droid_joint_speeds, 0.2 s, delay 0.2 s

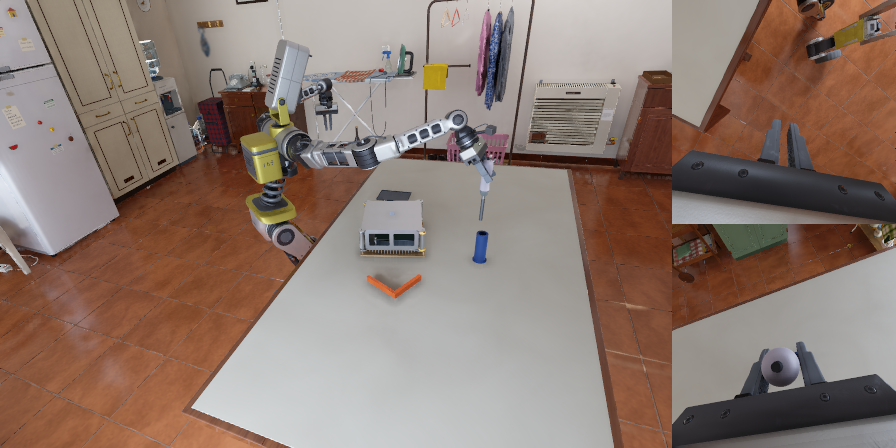R joints 123 72 -107 49 -111 78 -147, 450 -735 320, 30 -49 -82, -86 -52 0, 35. L joints 95 56 -70 116 -76 110 -58, 369 232 273, -1 0 -100, -87 50 1, 11. Torso joints 360. Base. Camera -475 -1517 873, 37 77 -52, 87 -48 -9

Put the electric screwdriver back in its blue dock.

[-0.02, -0.02, 0.01, -0.08, 0.02, -0.03, -0.05, 0.87, 0.00, 0.00, 0.00, 0.00, 0.00, 0.00, 0.00, 0.90, 0.000, 0.000, 0.000, 0.00]
